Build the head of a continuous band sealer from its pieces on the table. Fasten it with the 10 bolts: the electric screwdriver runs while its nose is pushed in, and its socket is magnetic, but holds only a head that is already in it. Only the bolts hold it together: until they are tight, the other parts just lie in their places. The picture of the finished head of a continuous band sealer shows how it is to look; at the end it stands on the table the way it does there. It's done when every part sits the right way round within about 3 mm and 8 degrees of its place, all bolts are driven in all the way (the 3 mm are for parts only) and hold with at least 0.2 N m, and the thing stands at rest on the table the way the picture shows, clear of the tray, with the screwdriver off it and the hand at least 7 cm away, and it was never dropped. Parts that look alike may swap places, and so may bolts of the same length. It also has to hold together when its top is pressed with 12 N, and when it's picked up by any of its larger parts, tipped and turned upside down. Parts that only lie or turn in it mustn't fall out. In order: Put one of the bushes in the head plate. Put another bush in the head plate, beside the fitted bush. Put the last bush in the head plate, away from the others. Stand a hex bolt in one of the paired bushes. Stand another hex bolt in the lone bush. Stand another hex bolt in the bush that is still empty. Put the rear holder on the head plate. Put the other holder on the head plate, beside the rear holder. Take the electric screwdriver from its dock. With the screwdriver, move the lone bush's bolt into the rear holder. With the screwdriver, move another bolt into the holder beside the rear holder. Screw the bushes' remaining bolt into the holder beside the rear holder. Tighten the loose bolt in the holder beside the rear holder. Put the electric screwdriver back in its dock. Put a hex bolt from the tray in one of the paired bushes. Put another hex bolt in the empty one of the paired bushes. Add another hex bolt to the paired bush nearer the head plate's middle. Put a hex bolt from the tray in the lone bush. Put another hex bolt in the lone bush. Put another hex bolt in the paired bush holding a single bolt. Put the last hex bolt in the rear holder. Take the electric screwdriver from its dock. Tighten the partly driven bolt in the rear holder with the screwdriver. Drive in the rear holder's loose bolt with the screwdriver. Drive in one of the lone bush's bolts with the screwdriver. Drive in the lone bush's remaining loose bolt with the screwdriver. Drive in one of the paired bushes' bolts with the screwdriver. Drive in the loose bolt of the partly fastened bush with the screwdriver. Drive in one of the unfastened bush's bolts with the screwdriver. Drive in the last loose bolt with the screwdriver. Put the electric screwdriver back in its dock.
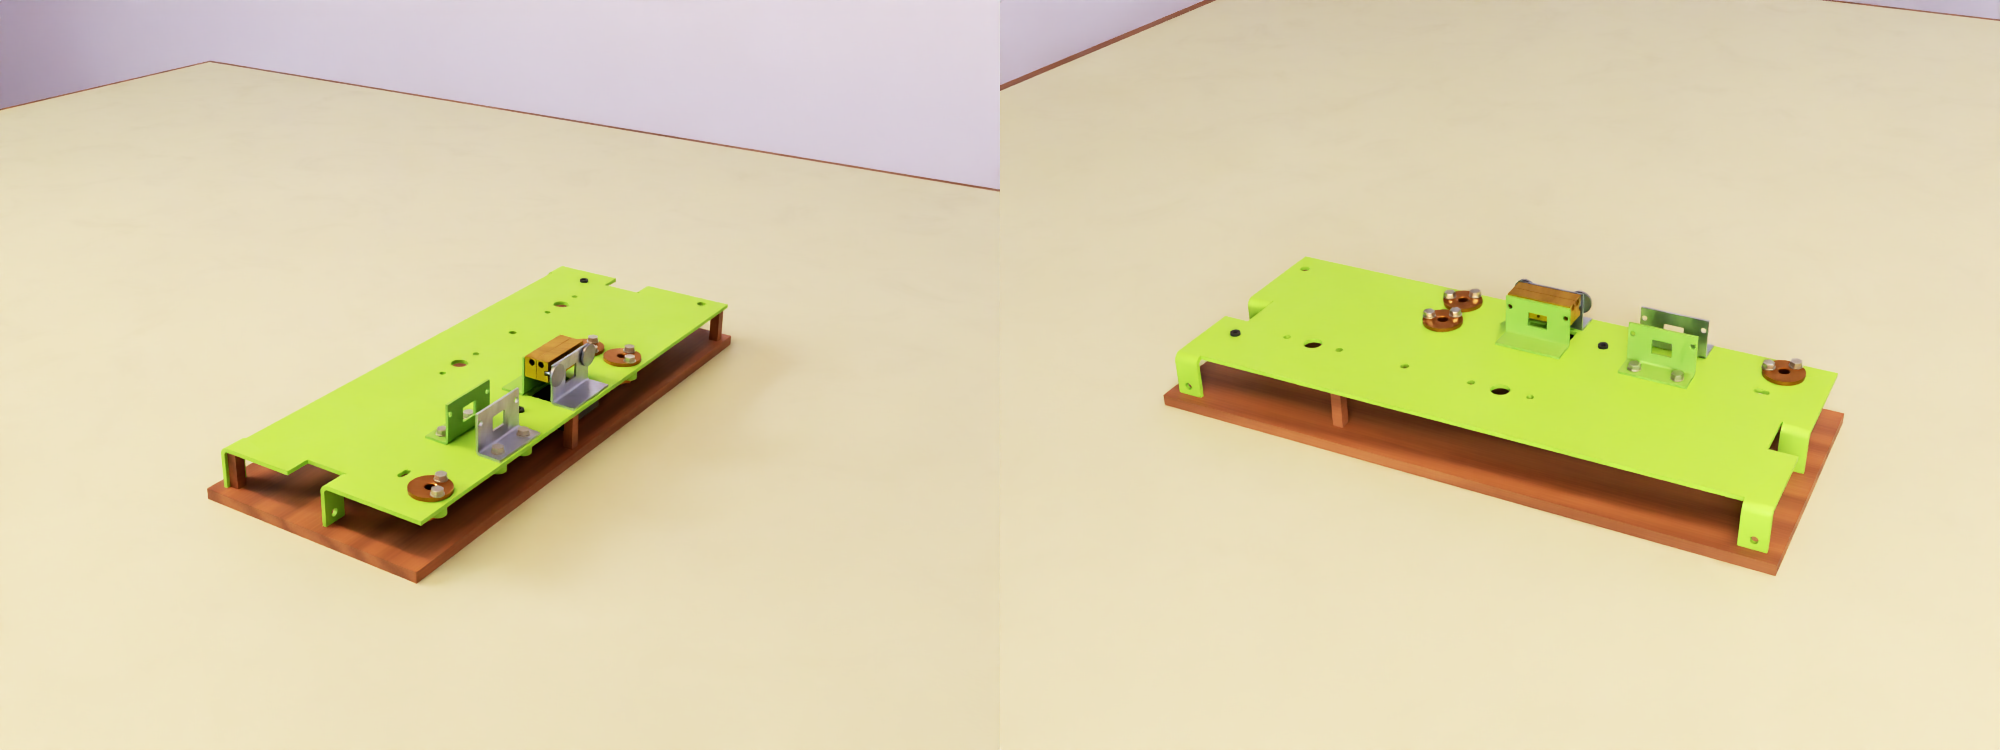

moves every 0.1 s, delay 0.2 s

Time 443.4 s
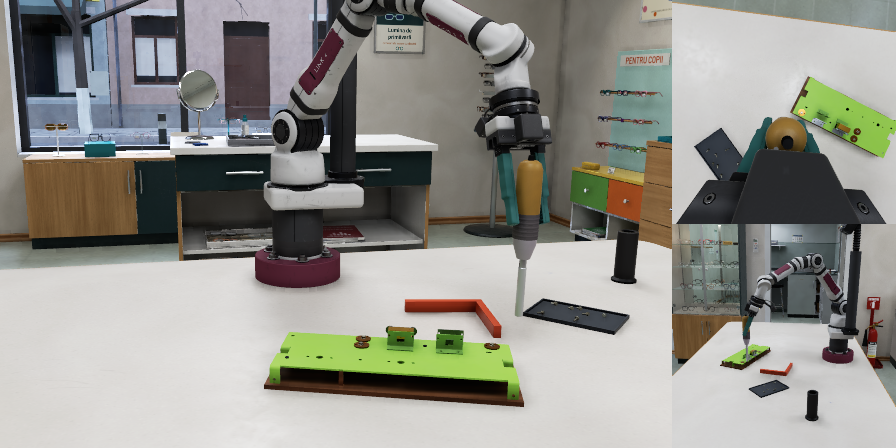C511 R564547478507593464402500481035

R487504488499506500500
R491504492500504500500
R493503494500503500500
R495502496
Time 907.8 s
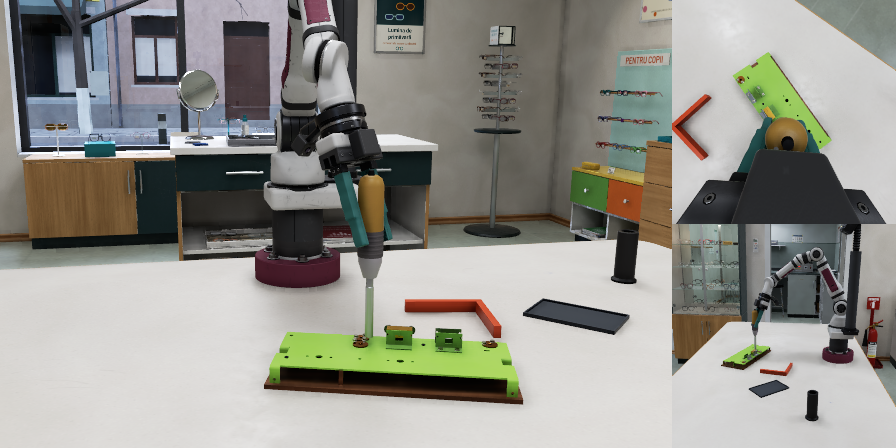C511 R513551471527592472427500432035

R496501503
R498501502
R499502502
R500502501
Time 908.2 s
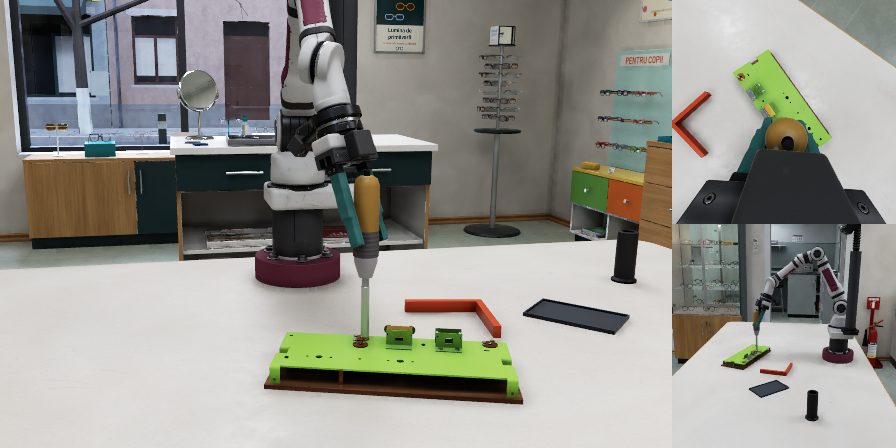C511 R512551472527592472427500432035

R500502500
R499502500
R499502501
R499503501
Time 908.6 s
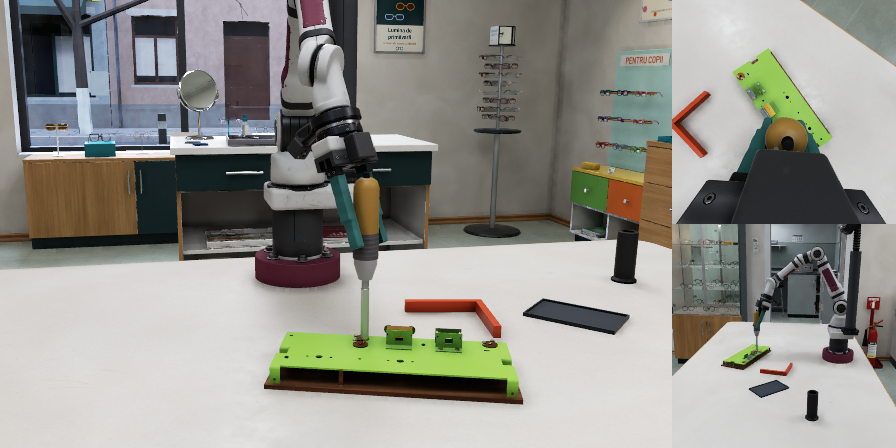C511 R512552472527592471427500432035

R500504501
R500505501
R500504501501500501500
R500504501
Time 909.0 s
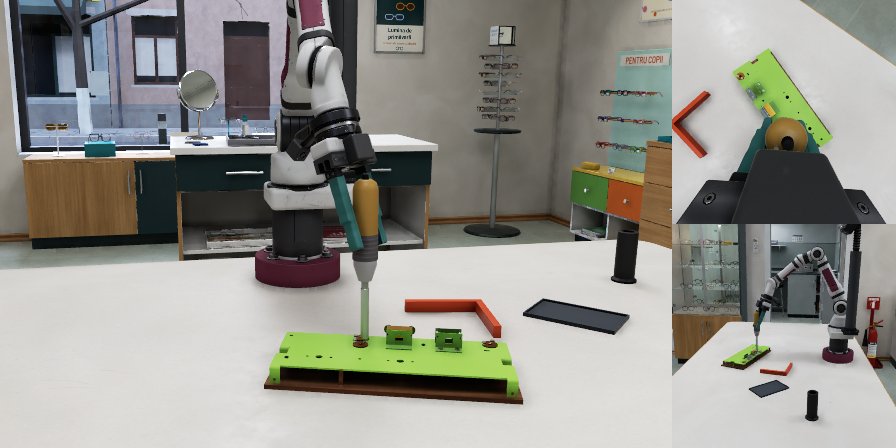C511 R512553473527592471427500432035

hold
hold
R501503500
hold
